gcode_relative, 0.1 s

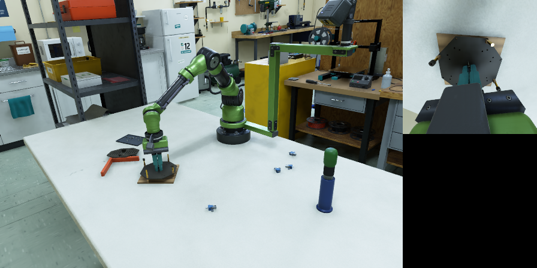R 464 44 35, 0 0 -100, -87 50 0, 6. Camera 946 965 590, -56 -73 -38, -77 63 -6

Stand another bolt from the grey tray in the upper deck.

G91 G1 X-0.1 Y-0.2 Z1.0 A0.9 B-0.5 C0.0 S3.8
